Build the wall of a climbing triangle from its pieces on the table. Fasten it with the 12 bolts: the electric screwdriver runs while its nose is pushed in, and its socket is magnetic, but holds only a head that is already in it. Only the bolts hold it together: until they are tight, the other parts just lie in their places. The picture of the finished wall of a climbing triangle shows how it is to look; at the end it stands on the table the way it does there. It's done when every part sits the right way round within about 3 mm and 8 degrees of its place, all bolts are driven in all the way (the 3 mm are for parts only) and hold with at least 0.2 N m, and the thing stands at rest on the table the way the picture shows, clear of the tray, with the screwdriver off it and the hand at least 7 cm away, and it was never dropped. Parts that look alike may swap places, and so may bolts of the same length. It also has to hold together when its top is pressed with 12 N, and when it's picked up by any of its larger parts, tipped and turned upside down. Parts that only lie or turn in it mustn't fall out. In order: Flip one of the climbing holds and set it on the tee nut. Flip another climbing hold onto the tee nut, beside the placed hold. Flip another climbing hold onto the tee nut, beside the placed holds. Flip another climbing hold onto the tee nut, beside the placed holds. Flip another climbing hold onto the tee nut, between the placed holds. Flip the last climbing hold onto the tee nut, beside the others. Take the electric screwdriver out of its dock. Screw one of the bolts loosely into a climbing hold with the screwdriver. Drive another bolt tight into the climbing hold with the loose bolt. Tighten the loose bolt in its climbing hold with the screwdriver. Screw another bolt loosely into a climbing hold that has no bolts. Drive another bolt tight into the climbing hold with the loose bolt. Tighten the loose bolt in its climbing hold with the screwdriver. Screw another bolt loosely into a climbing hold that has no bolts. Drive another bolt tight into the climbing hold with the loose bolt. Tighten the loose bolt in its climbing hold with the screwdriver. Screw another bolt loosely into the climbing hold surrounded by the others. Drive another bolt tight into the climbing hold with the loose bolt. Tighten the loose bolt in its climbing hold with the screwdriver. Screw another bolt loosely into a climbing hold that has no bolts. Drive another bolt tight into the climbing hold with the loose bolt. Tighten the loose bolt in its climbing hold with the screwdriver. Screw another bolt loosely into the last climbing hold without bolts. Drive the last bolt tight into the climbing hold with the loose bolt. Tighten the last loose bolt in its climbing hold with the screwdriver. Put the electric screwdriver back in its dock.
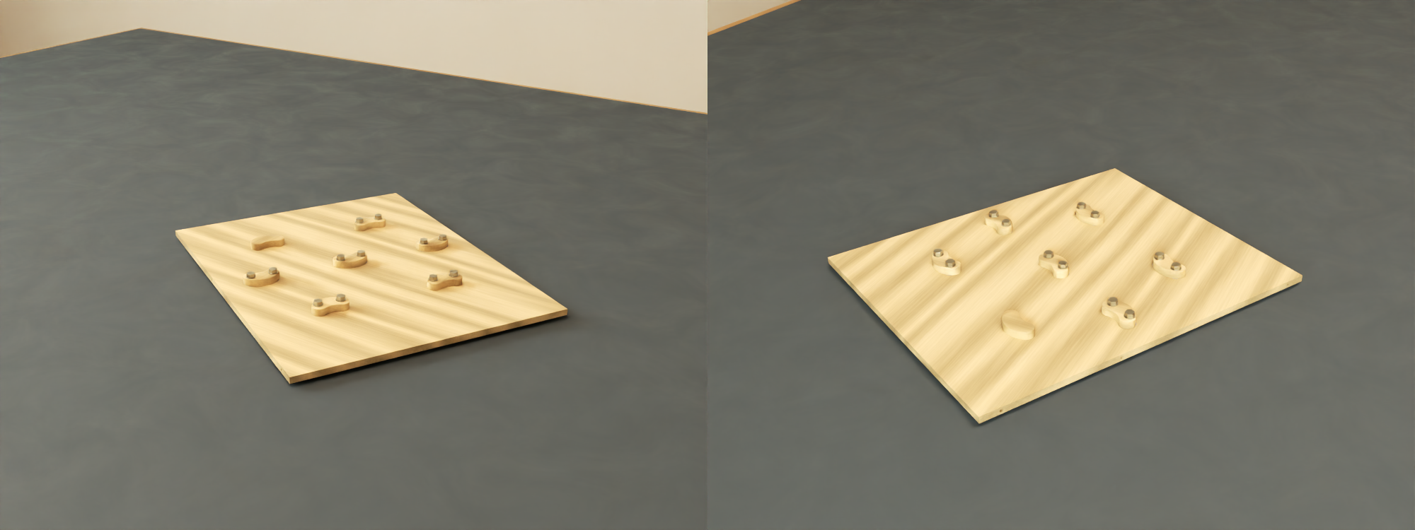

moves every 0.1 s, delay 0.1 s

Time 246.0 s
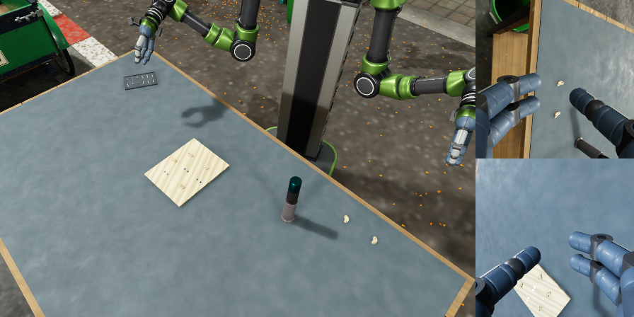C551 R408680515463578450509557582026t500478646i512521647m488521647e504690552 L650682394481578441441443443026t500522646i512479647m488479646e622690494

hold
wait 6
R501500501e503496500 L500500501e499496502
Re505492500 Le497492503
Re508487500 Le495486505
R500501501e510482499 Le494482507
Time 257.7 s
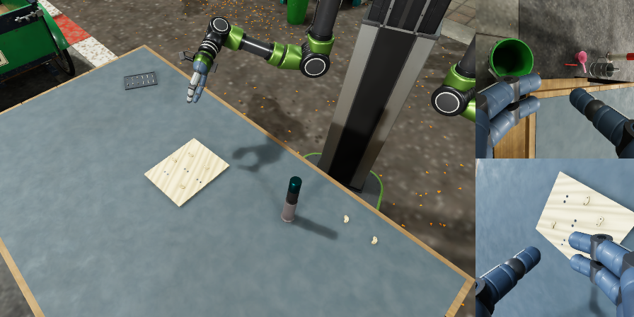C551 R460680461464578450509557582026t500478646i512521647m488521647e565669498 L699683341482577438434444450026t500522646i512479647m488479646e667669449

L449511500481526473500
L443512500480528471500
L441513500479529471500
L441514501478530470500
L441515501478530470500
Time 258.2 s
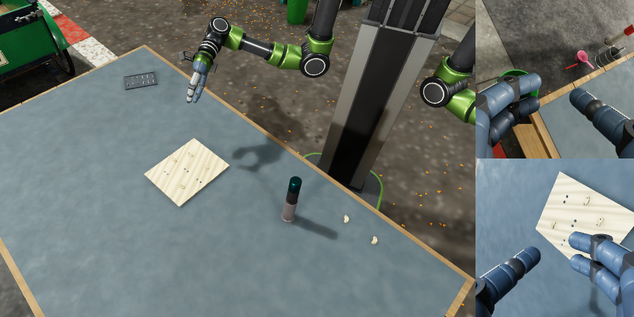C551 R460680461464578450509557582026t500478646i512521647m488521647e565669498 L679687341484565426407466489026t500522646i512479647m488479646e661669457

L442515501478530470500
L442514500478530470500
L442514499479531470500
L441513499479531470500
L441513500479531470500
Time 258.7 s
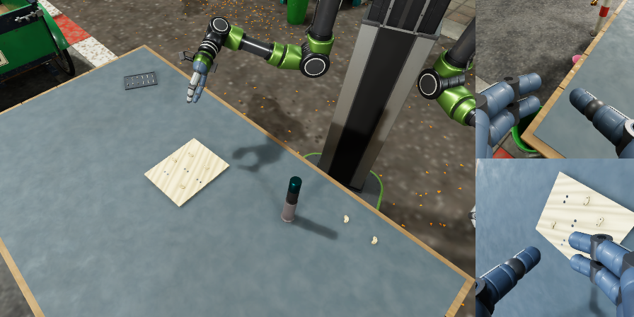C551 R460680461464578450509557582026t500478646i512521647m488521647e565669498 L656692340476550417406509532026t500522646i512479647m488479646e661668464

L441513501478530470500
L442513501478530470500
L442513501478530470500
L442513500479531470500
L443513498479530469500
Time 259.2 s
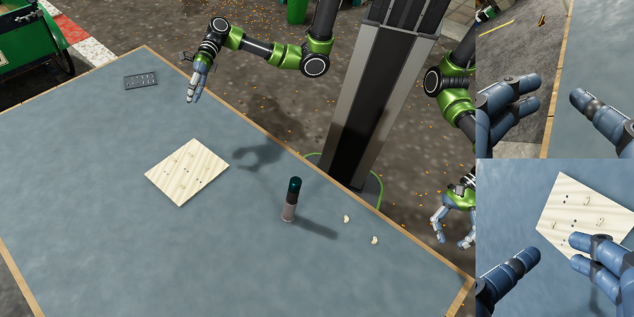C551 R460680461464578450509557582026t500478646i512521647m488521647e565669498 L632697340460538416437555555026t500522646i512479647m488479646e666668465

L443513497479530469500
L444513498479530470500
L446513502479531471500
L451513510479532472500
L456514519479533473500
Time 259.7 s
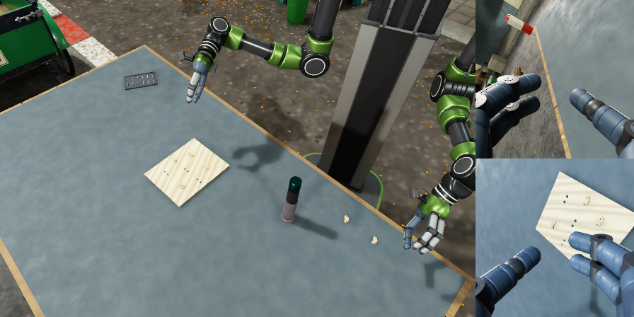C551 R460681461464578450509557582026t500478646i512521647m488521647e565669498 L610702340442534426489586549026t500522646i512479647m488479646e668669457

L461513529479535475500
L465513536480537476500
L468512541481538477500
L470511543482538478500
L472512543482538479500
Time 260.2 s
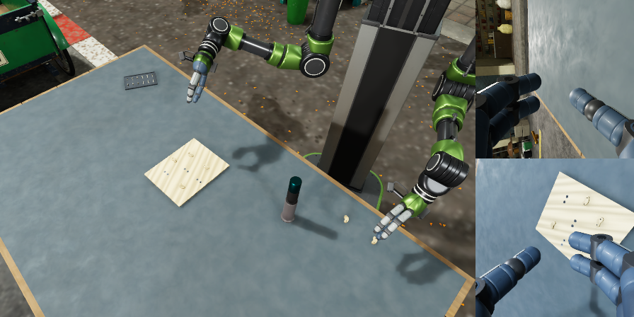C551 R460680461464578450509557582026t500478646i512521647m488521647e565669498 L594708353424539449535592517026t500522646i512479647m488479646e669669456

L472512543482539480500
L472512543482540480500
L472511542482540481500
L472510542482540481500
L472509541482540481500
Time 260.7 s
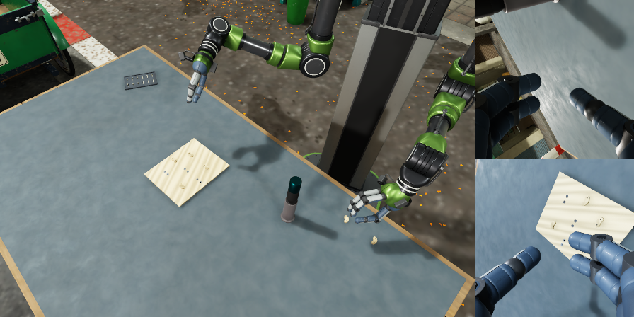C551 R460681461464578450509557582026t500478646i512521647m488521647e565669498 L583713370417552480556578471026t500522646i512479647m488479646e671669456

L473509541482540481500
L473508540482540482500
L473508539482540482500
L472508539482540482500
L473508538482540482500
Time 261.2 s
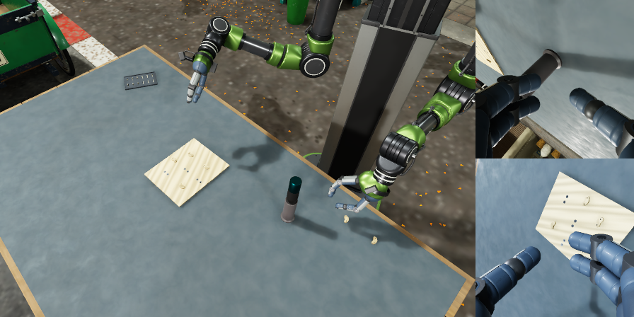C551 R460681461464578450509557582026t500478646i512521647m488521647e565669498 L573717387430571507544551426026t500522646i512479647m488479646e670669453

L472508537482541482500
L473509537482541482500
L472509537482540482500
L472509538482540483500
L472508538482540483500
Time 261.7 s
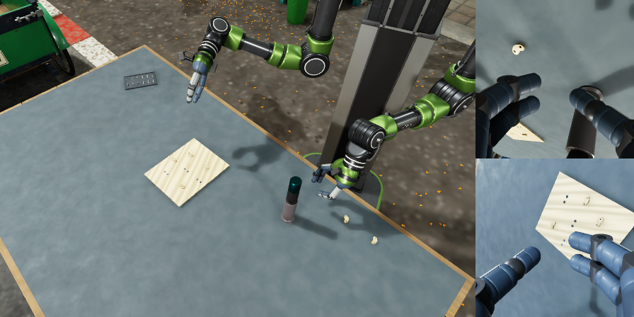C551 R460681461464578450510557582026t500478646i512521647m488521647e565669498 L563722401457588519506523403026t500522646i512479647m488479646e663669448

L473508539481540482500
L475507538481539482500
L475507538482537482500
L478507534484533484500
L482506528487526487500
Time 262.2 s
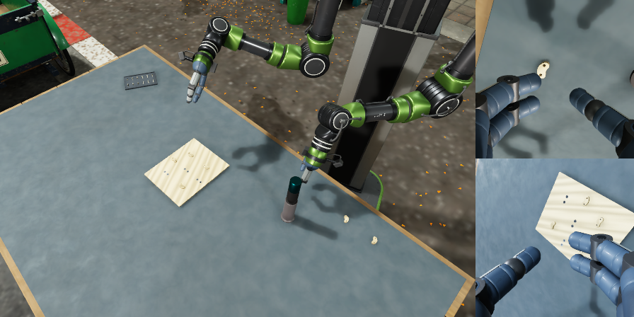C551 R460681461464578450510557582026t500478646i512521647m488521647e565669498 L553725415488599509458504409026t500522646i512479647m488479646e652668446

L488504520490519491500
L494502512
hold
hold
hold
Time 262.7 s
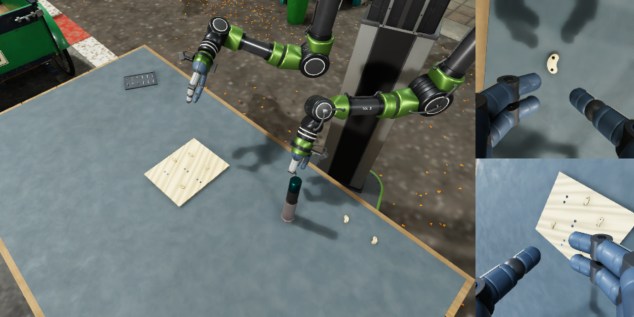C551 R460681461464578450510557582026t500478646i512521647m488521647e565669498 L550727421500600500440499420026t500522646i512479647m488479646e646667447

L501499501500500500500
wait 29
L501501500t500499500i500501500
L503507500
L506515500
L508525499500501500500t500496499i500503499m500503500
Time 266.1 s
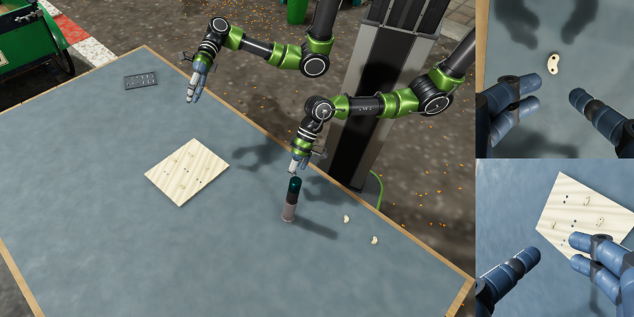C551 R460681461464578450510557582026t500478646i512521647m488521647e565669498 L550728422500600500440500420025t500522646i512480647m488479646e646667447

L509532498t500493498i500505498m500505499
L508532498t500492497i500507498m500507498
L506528498t500493498i500506499
L503520499t500503501i500498501m500498501
L501513500
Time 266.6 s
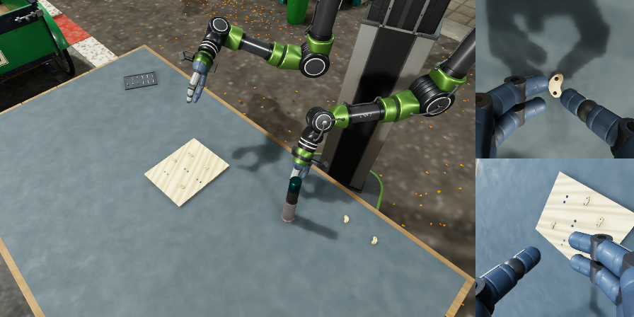C551 R460681461464578450509557582026t500478646i512521647m488521647e565669498 L552739421500600500440500420010t500513643i512487645m488486645e647667447

hold
L501503500t500503501
hold
hold
hold
hold
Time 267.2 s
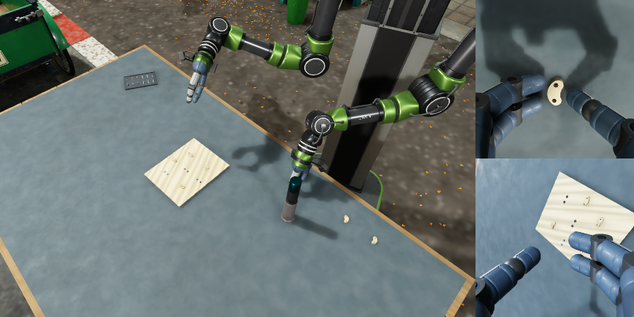C551 R460681461464578450509557582026t500478646i512521647m488521647e565669498 L552742421500600500440500420020t500519645i512482646m488482647e646667447

hold
hold
hold
hold
hold
L501500501
L501502501
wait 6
Lt500500501
hold
Lm500500501
hold
hold
L501501501t500499500m500502500
Lt500494500i500504501m500506500
L501500501
Lt500494500i500505500m500506500
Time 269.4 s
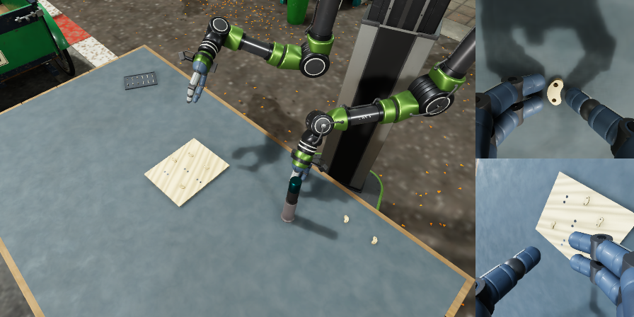C551 R460681461464578450510557582026t500478646i512521647m488521647e565669498 L552742421500600500440499420016t500517646i512484647m488484647e646667447

Lt500494500i500506500m500506500
Lt500494500i500506500m500506500
L503500500t500494500i500506500m500506500
L502499500t500494499i500506499m500506499
Lt500496498i500503499m500502499
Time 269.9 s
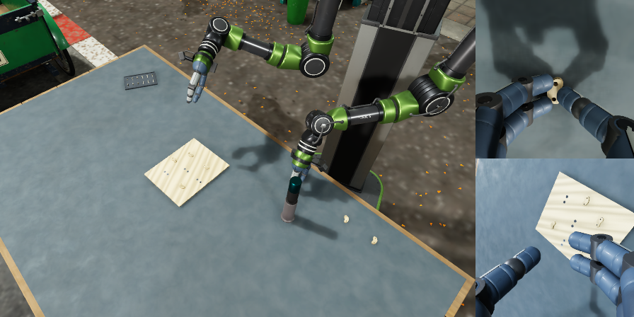C551 R460681462464578450509557582026t500478646i512521647m488521647e565669498 L552741421500600500440499420002t500510647i512491647m488492647e646667447

Lt500494497i500504498m500504498
L502499501
Lt500494498i500505498m500505498
Lt500494498i500505498m500506498
Lt500493497
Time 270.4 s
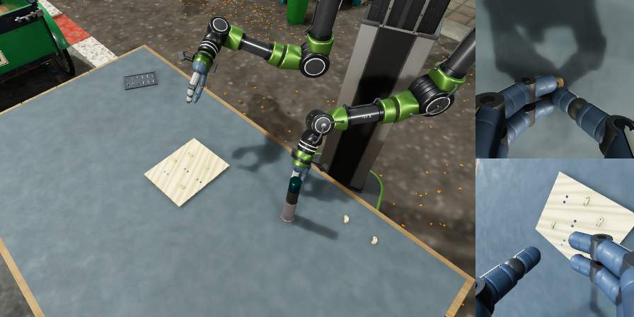C551 R460681461464578450510557582026t500478646i512521647m488521647e565669498 L552741421500600500440500420000t500506645i512493646m488494647e646667447

Li500506497m500507497
hold
hold
Lt500492497
hold
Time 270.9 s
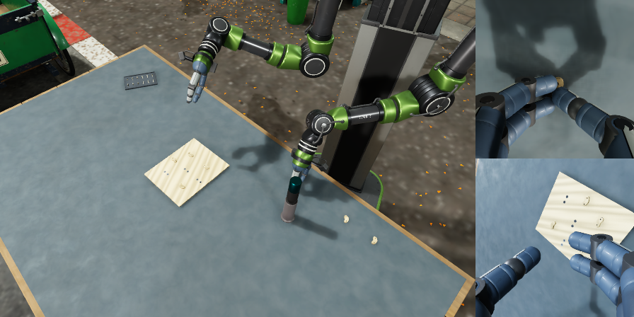C551 R460681461464578450509557582026t500478646i512521647m488521647e565669498 L552741421500600500440500420000t500506645i512493646m488494647e646667447

hold
hold
L501500500
L501499500
L501495500
L501489499501499500500
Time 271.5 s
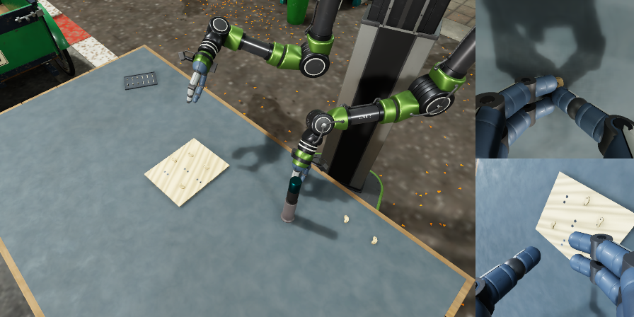C551 R460681461464578450510557582026t500478646i512521647m488521647e565669498 L552741421500600500440500420000t500506645i512493646m488494647e646667447

L501481498503498501500
L501476496506497501500
L502474494509495502500
L504475491513494503500
L505477487516492503500
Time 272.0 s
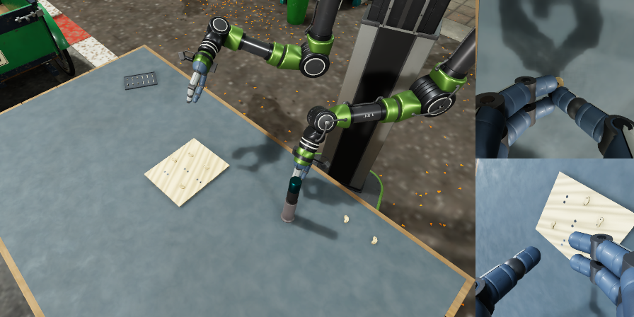C551 R460681461464578450509557582026t500478646i512521647m488521647e565669498 L552735420499600505442503419000t500506645i512493646m488494647e647667446

L506479485518491504500
L506480484519490504500i500506498
L506480484520489504500
L506480484520489504500
L506480484520489504500
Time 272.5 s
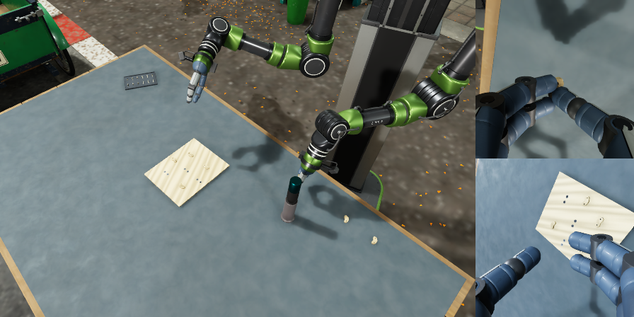C551 R460681461464578450509557582026t500478646i512521647m488521647e565669498 L554727415492596527452520415000t500506645i512493646m488494647e648667443

L507481485520490504500
L507481486520490504500
L507481486520490504500
L507481486520489504500
L506481485520489504500
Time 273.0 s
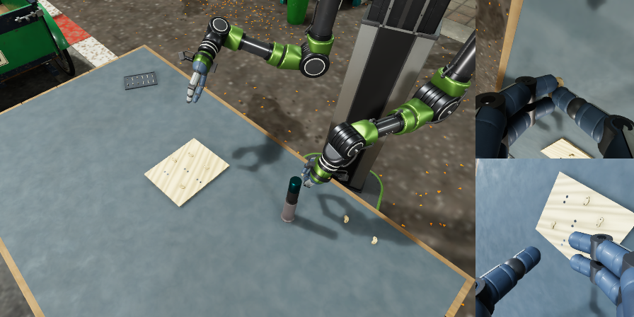C551 R460681461464578450509557582026t500478646i512521647m488521647e565669498 L555719410482585550462541417000t500506645i512493646m488494647e647667439

L506481485521489505500
L506482485521489505500
R502499500 L506482485521489505500
R507497495500498499500 L506482485521489504500
R514495488501495497500 L506482484520490504500
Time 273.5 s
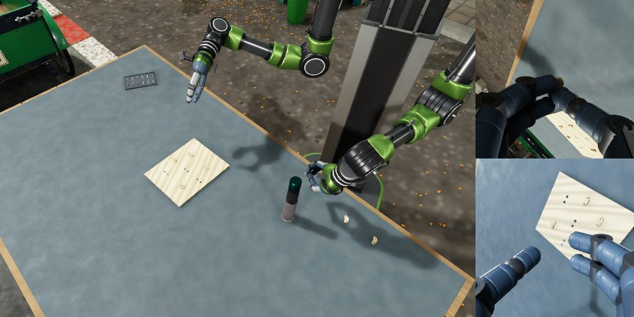C551 R460681461464578450509557582026t500478646i512521647m488521647e565669498 L557712405469567568471561426000t500506645i512493646m488494647e647666434

R523492478501490494500 L507482484521489504500
R532490469502486492500 L507482485521489505500
R540487462502482490500 L508481485521489505500
R545485458502480489500 L508479486521489505500
R547484455503479488500 L508480485522489505500
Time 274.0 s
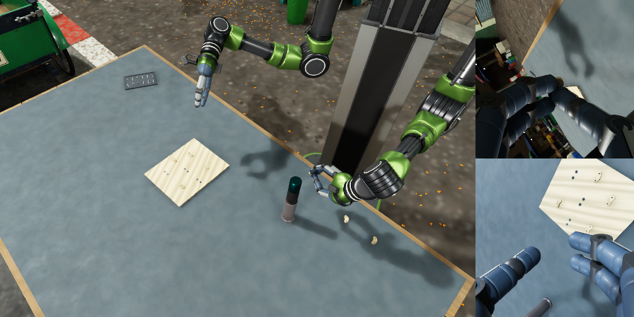C551 R468678453476581447503555583026t500478646i512521647m488521647e564669498 L558704399455544578477578442000t500506645i512493647m488494647e647665428

R548483454503479487500 L507480485522488505500
R550484454503478487500 L507481485523488505500
R551485454502478487500 L507481485523488505500
R551485454502478487500 L507481485523488505500
R550484453502478487500 L507480485523488505500
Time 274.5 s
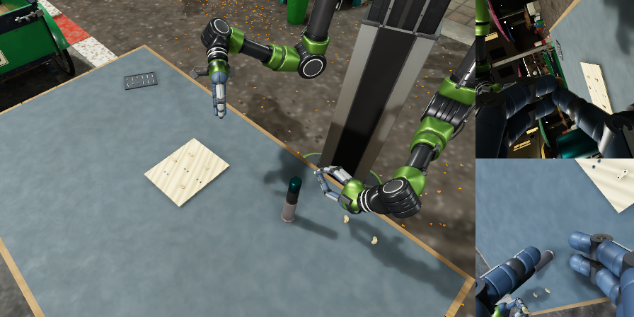C551 R487673434505585448488552584026t500478646i512521647m488521647e559669496 L560696393441518579479591464000t500506645i512493647m488494647e648664425

R550485452502478487500 L507479485523488505500
R549485450503478487500 L506479485524488505500
R550486450502479487500 L506479486524488505500
R550485451502479487500 L507480486524488505500
R550485452502479487500 L507480487524487505500
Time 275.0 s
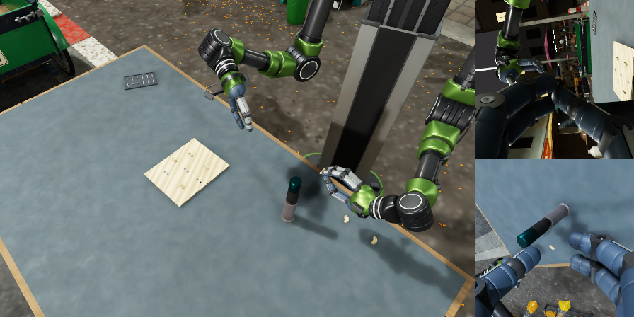C551 R506667415534584456473553581026t500478646i512521647m488521647e552668490 L562687387428490569478597491000t500506645i512493647m488494647e650664423

R550485452502478487500 L508480487524487505500
R550485452503478487500 L507479487524487505500
R551486452503479487500 L506478487523488505500
R551486451503479487500 L506478486523488506500
R550486451502479487500 L506479486524488506500
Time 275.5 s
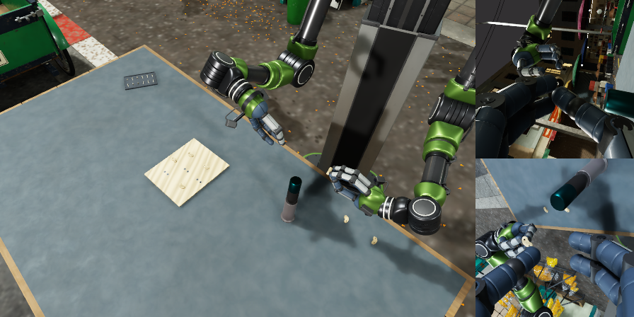C551 R525662396558577473460556573026t500478646i512521647m488521647e545664478 L563679381419467549471594517000t500506645i512493647m488494647e654665425

R549486451502479487500 L507479486524487506500
R549486451502479487500 L507478487524487505500
R548487454502480488500 L507478487524487505500
R545487457502481489500 L506477488523488505500
R537489465502485491500 L506478488522488505500
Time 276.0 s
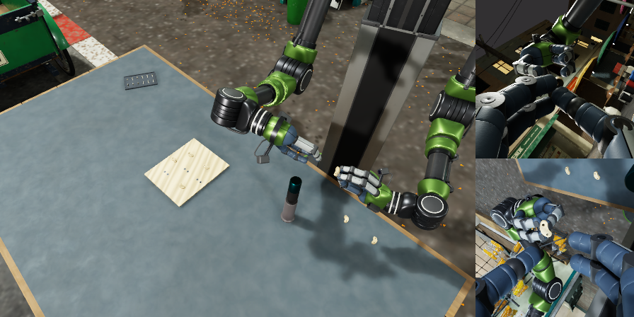C551 R544657377575566495451561562026t500478646i512521647m488521647e541657460 L565670375416450521461583540000t500506645i512493647m488494647e657667431

R529491472501489493500 L505480489521489505500
R518494483500493495500 L504483491517491504500
L504487494513493503500
L503492497508496502500
hold
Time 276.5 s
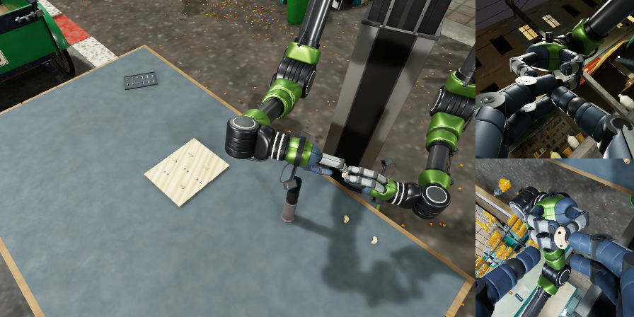C551 R555654367581558508448565555026t500478646i512521647m488521647e541650448 L567663369417444496450569553000t500506645i512493647m488494647e661668438

L501498500502499501500
hold
hold
hold
hold
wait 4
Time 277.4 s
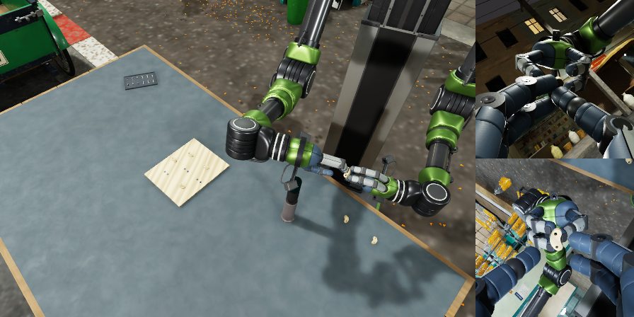C551 R555654367581558508448565555026t500478646i512521647m488521647e541650447 L567662369418443492448566555000t500506645i512493647m488494647e661668440

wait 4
R501499501t500501500i500499500m500499500
R503501502
R507503503t500502500i500498500m500498500
R512506505499499500500t500503499i500498499m500497499
R515509505t500506498i500495498m500495498
R515509505t500501500i500499500m500499500
R512508505
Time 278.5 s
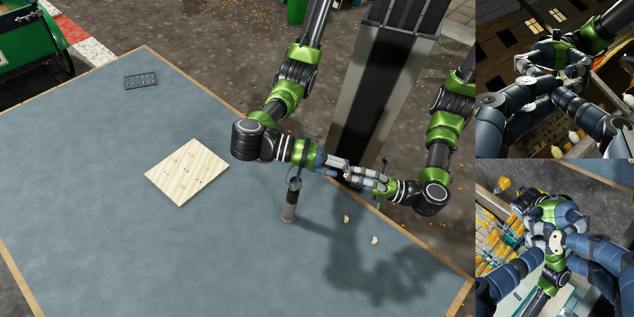C551 R559656367581558508447566554018t500483644i512517646m488517646e542651449 L567662369418443492448566555000t500506645i512493647m488494647e661668440

R508505503499500500500i500501501
R505503502
hold
hold
hold
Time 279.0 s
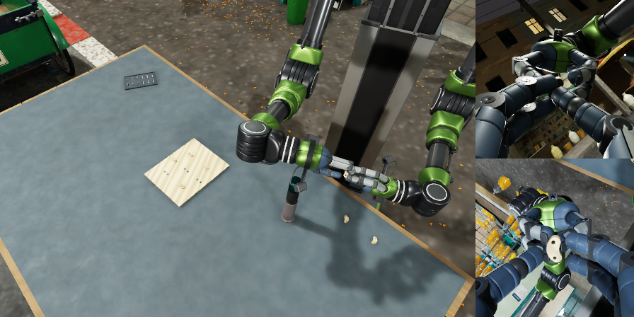C551 R561658368581558508447566553020t500481645i512518647m488518647e544653450 L567662369418443492448566555000t500506645i512493647m488494647e661668440

Rt500505500i500495500m500495500
hold
Rt500505500i500495500m500495500
Rt500505500i500495500m500495500
Rt500505500i500495500m500495500
Rt500499500i500495500m500495500
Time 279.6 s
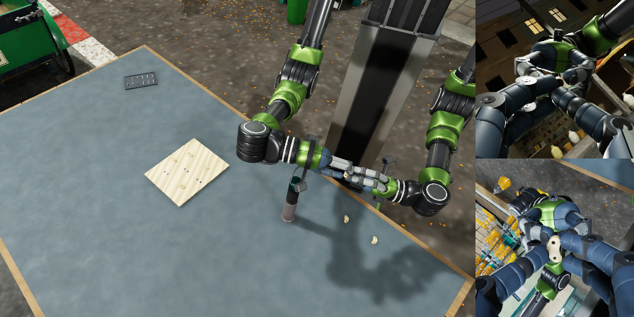C551 R561658368581558508447566553009t500487645i512513647m488513647e544653450 L567662369418443492448566555000t500506645i512493647m488494647e661668440

Rt500501499i500499499m500499499 L500499501
Rt500504498i500497498m500497498
Rt500507497i500496498m500497498
Rt500506498
Rm500497499
hold
